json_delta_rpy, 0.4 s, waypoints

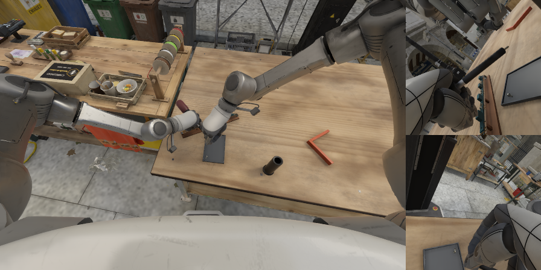R 448 -43 118, 0 0 -100, -65 76 0, 0, tips 19 48 122, 20 56 123, 7 48 68, -11 47 60. L 564 28 54, 43 -23 -88, -41 82 -41, 0, tips 23 -68 113, 22 -45 68, 6 -43 69, -11 -41 63. Base. Head 0 58. Camera 126 0 680, 53 0 -85, 0 -100 0

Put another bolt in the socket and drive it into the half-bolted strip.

{"right": {"position": {"x": 7.7, "y": -2.0, "z": -0.7}, "rotation": {"roll": -0.6, "pitch": 1.0, "yaw": -6.6}, "grip": 0.03, "thumb": {"thumb_x": -3.0, "thumb_y": -16.0, "thumb_z": 1.0}, "index": {"index_x": -1.9, "index_y": 14.0, "index_z": 0.0}, "middle": {"middle_x": 0.0, "middle_y": -1.0, "middle_z": 5.0}, "ring": {"ring_x": 0.0, "ring_y": -3.0, "ring_z": 7.0}}, "left": {"position": {"x": 11.5, "y": 11.0, "z": 15.3}, "rotation": {"roll": 2.0, "pitch": -2.5, "yaw": 0.5}, "thumb": {"thumb_x": 0.9, "thumb_y": -2.5, "thumb_z": -1.7}, "index": {"index_x": -0.3, "index_y": 0.9, "index_z": -1.0}, "middle": {"middle_x": -0.4, "middle_y": -7.0, "middle_z": -4.0}, "ring": {"ring_x": -0.3, "ring_y": -2.0, "ring_z": -3.0}}, "base": {"forward": 0.0, "left": 0.1, "turn_left": 0.0}}
